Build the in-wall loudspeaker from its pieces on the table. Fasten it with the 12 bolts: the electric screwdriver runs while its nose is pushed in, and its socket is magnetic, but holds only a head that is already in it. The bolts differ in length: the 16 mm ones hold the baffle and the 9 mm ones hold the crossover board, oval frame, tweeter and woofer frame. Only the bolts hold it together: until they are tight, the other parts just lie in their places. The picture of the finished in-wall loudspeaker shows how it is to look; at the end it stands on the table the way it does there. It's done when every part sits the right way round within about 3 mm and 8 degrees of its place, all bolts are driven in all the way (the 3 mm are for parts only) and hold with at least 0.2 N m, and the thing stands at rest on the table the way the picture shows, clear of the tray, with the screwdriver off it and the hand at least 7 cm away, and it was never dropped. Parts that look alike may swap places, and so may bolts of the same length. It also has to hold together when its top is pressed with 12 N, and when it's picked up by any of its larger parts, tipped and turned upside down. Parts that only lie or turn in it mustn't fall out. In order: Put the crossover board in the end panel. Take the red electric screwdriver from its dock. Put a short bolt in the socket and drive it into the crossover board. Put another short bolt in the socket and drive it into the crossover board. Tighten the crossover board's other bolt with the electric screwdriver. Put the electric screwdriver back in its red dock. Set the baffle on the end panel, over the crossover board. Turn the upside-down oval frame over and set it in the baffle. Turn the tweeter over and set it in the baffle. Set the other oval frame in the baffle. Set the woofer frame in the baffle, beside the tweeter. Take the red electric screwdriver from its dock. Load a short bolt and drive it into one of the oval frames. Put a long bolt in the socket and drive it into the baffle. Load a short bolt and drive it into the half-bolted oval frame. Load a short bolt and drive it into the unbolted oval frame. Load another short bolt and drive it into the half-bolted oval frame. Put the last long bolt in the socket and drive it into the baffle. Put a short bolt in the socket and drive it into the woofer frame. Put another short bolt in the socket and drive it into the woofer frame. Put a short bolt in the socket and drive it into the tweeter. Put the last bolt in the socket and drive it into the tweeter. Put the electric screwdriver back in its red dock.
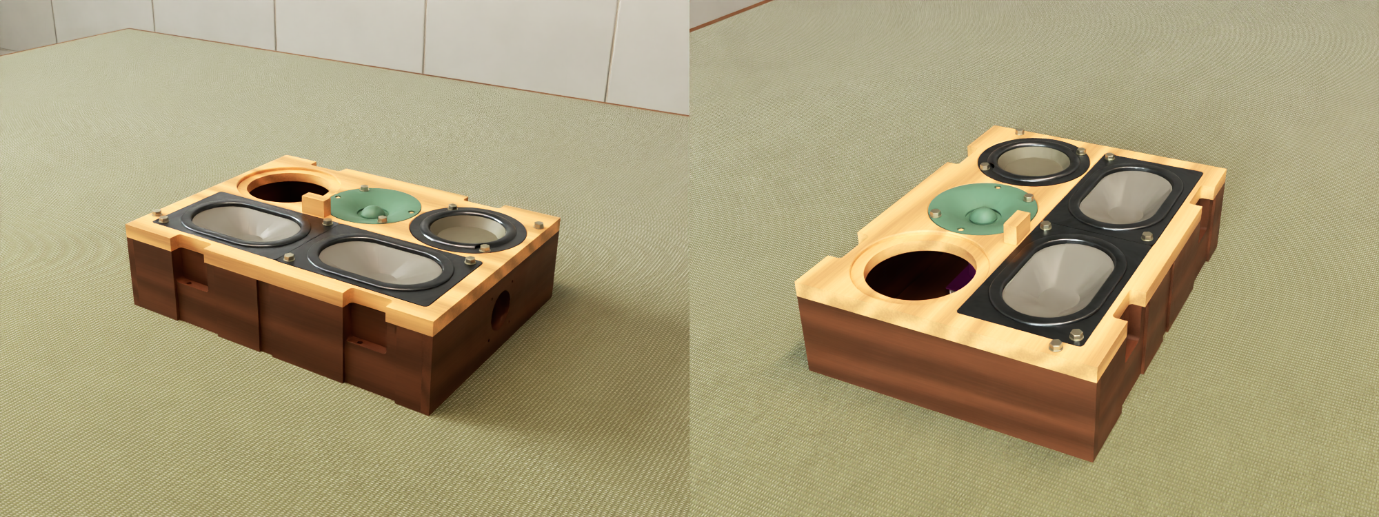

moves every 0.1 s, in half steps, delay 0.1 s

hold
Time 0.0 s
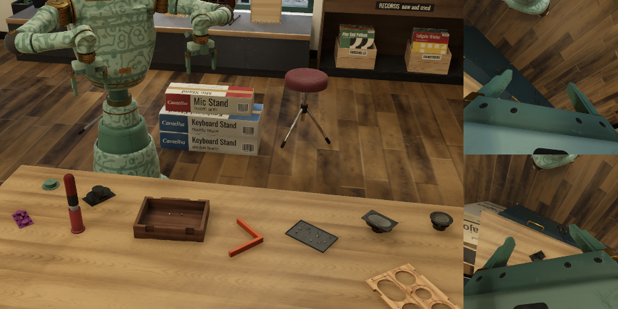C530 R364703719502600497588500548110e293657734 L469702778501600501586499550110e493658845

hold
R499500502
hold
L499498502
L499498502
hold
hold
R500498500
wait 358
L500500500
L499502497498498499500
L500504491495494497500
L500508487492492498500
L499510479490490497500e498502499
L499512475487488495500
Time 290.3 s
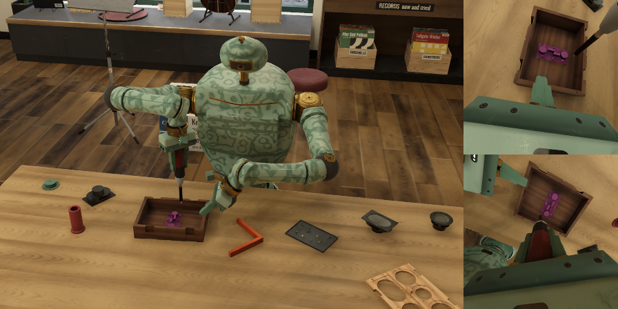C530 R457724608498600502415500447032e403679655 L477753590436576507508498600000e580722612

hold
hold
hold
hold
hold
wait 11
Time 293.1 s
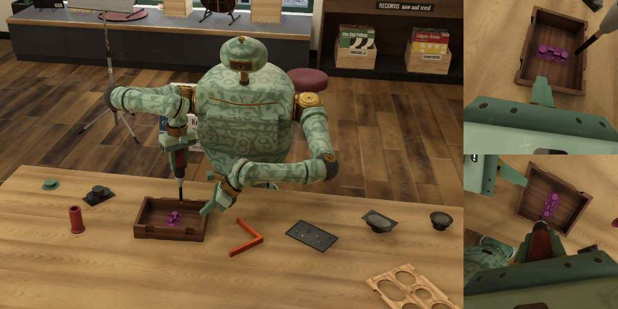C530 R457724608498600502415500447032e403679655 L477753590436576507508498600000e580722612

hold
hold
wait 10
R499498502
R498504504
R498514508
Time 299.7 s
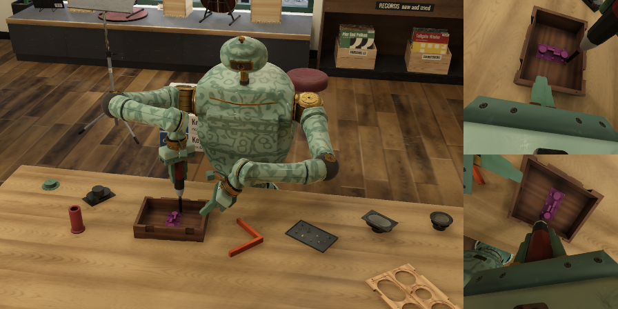C530 R456736609499600502415500447032e401686654 L477753590436576507508498600000e580722612

R504500502
R497502501
hold
hold
hold
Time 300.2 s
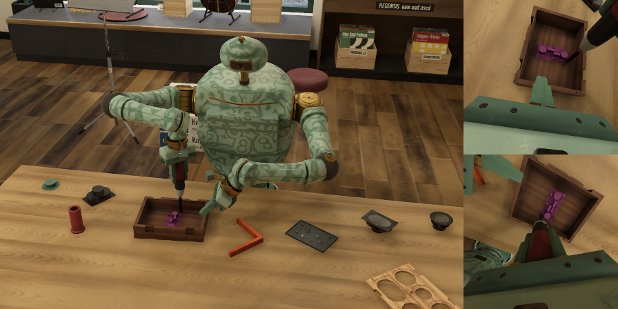C530 R456736609498600502415499447032e401686654 L477753590436576506508498600000e580722612

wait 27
R502500501
R504500502
R506500501
R498500504
R492500503
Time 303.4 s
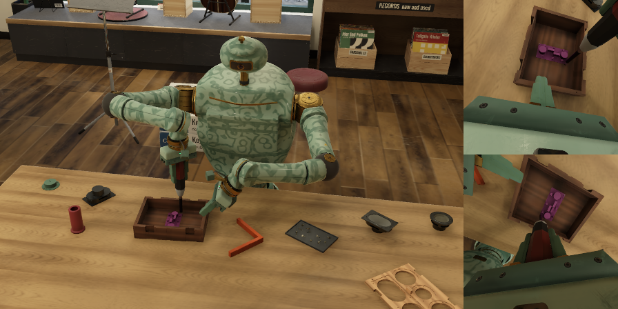C530 R457736609497600502415498447032e401686654 L477753590436576507508498600000e580722612

R498498499
R509496496
R508496497
R502498501
hold
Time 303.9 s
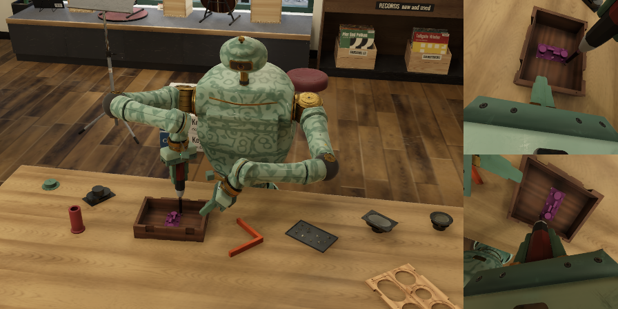C530 R457737609496600503415498447032e402686653 L477753590436576507508498600000e580722612

hold
hold
hold
hold
hold
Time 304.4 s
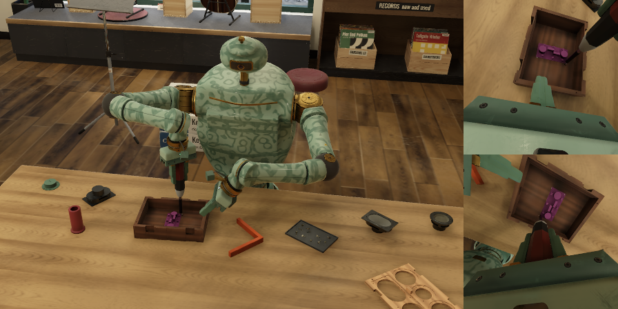C530 R456737609497600502415499447032e401686654 L477753590436576507508498600000e580722612

R504498500
R509502500
R504502502
R492498507
R492498503
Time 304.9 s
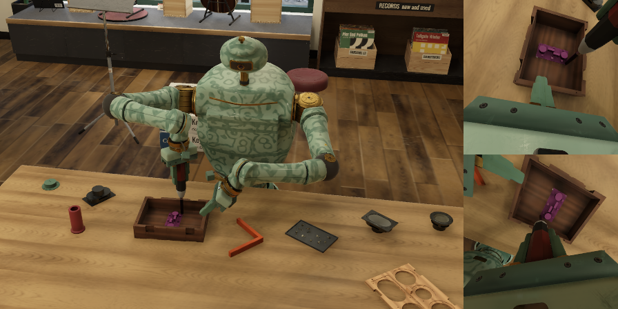C530 R457737609498600502415499447032e400686654 L477753590436576507508498600000e580722612

R504498497
hold
R502498501
hold
R498498504
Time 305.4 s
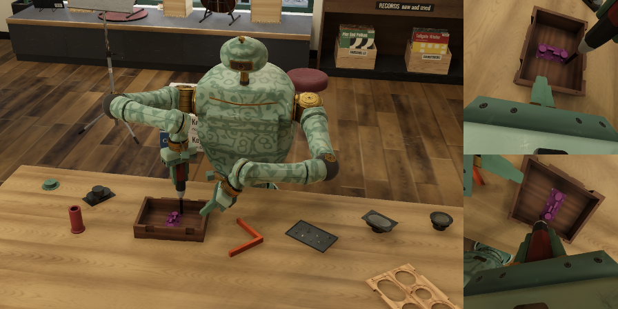C530 R457737609498600502415499447032e401686654 L477753590436576507508498600000e580722612

hold
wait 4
R501496503
hold
R501498503
R501500503
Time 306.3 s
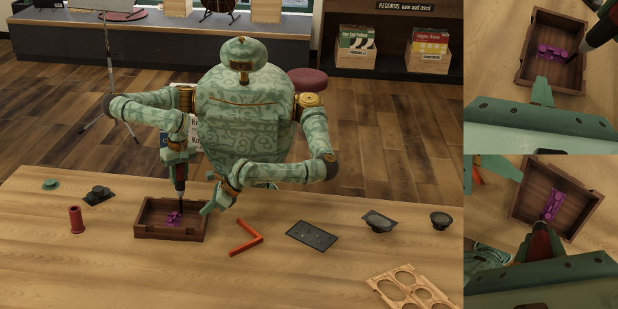C530 R457737609498600502415499447032e401686654 L477753590436576507508498600000e580722612

R497502505
hold
R501502498
R503502495
R503502504
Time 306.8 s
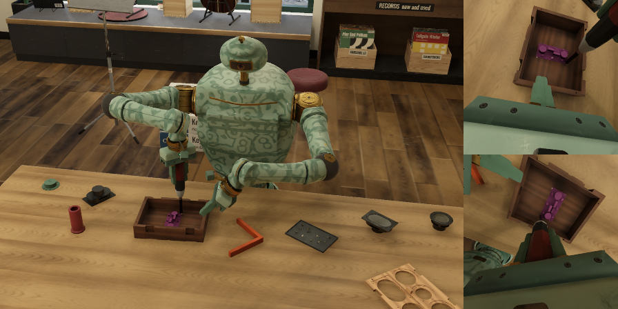C530 R457737609498600502415499447032e400687654 L477753590436576506508498600000e580722612

R500500509
R496500503
R496502494
hold
R502502501
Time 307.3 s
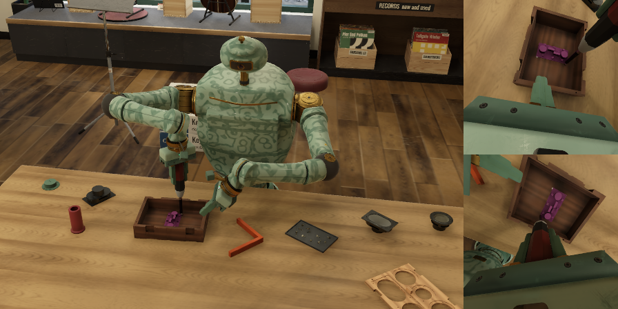C530 R456737609498600502415500447032e400687654 L477753590436576506508498600000e580722612

hold
hold
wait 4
R504502502
R507502504
R501500503
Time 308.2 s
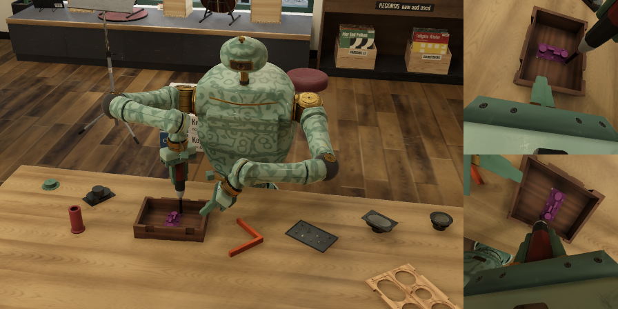C530 R457737609498600502415499447032e401686654 L477753590436576506508498600000e580722612

R491500500
R495500497
R505500498
R505500503
R495500504
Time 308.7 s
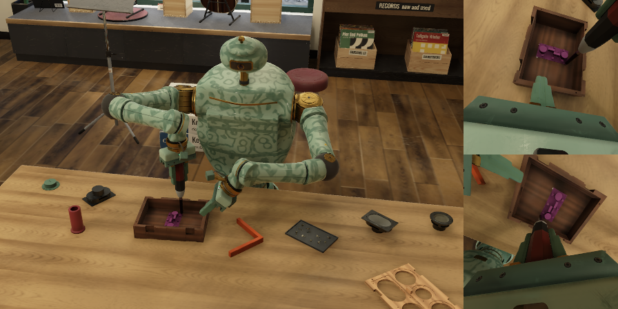C530 R457737609499600502415500447032e401687654 L477753590436576506508498600000e580722612

hold
R497502501
R503502499
hold
hold
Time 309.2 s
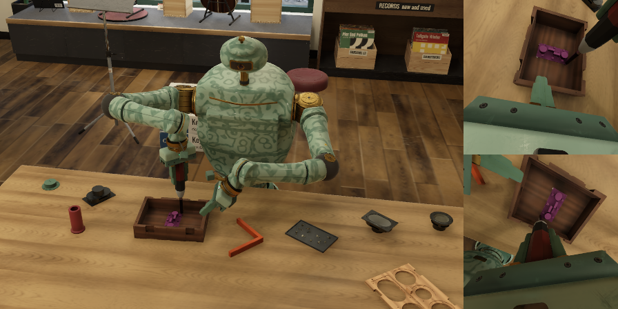C530 R457738609498600502415500447032e401687654 L477753590436576506508498600000e580722612

hold
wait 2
L500500500
R499506502 L499504502
R499510502 L498508504
R500510500 L498512504501500498500
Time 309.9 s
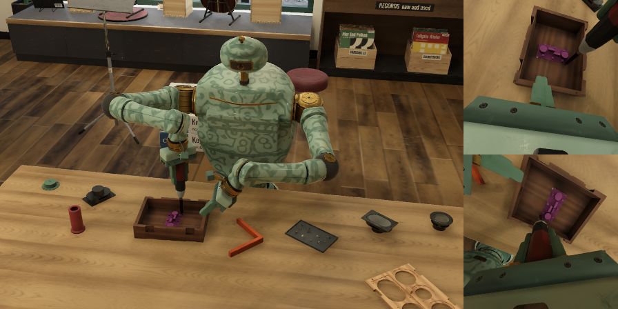C530 R457738609498600502415500447032e400687654 L477754590436576506508498600000e580723612

L498514504
L495512504
L495510504
L499506502
L500506500
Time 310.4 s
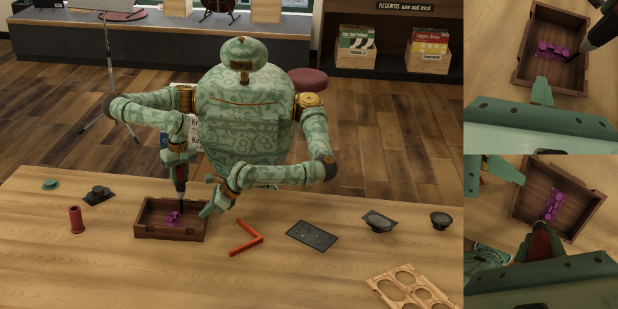C530 R457738609498600502415500447032e401687654 L476757591436577507508498600000e579724612

R497504501 L500506500
L500506500
R498502499 L500506500
R500498500
hold
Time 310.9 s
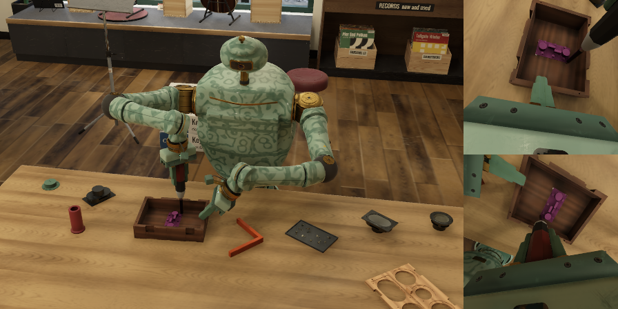C530 R457738609499600502415500447032e400687654 L476758591436576507508498600000e579725612

hold
hold
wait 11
R498500499
R498490499
R500476500
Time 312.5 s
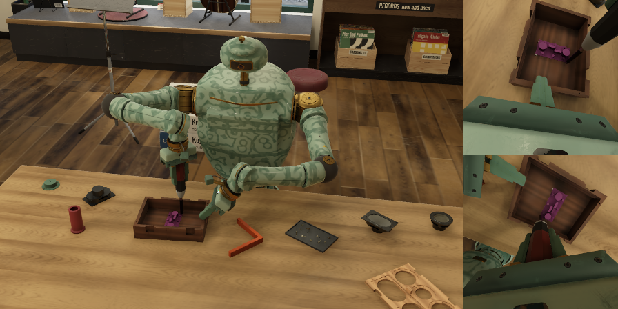C530 R457738609498600502415500447032e400687654 L476758591436576507508498600000e579725612

R500450500
R501430503
R500424500
R501430498
R501446498 L500502500
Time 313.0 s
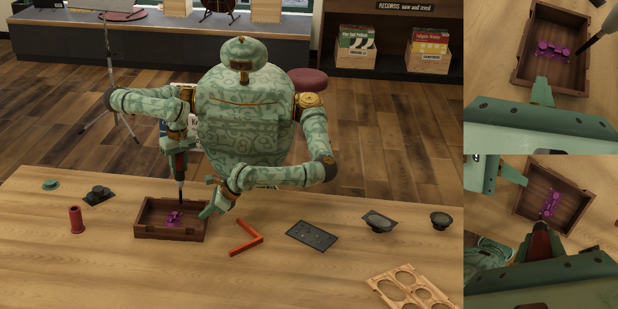C530 R457726609498600502415499447032e402680655 L476758591436576507508498600000e579725612

R502464501 L502496501501500498500
R501482503 L509486500504496497500
L522480500507490495500
L550484499514480487500
L579494495522468480500
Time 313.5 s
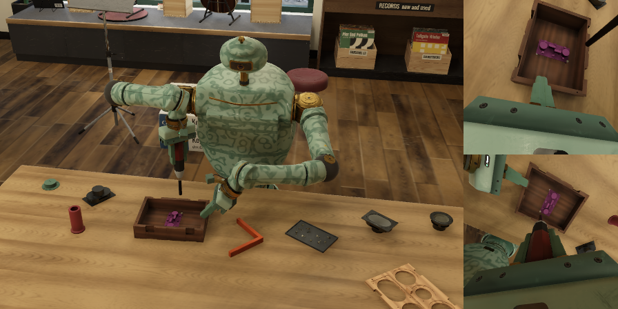C530 R457718609498600502415499447032e404675656 L478756590437577507505495600000e580723612

L600500493526460475500
L612504492529454474508
L615506491527450473500
L615506491526448471500
L613506490524446472500
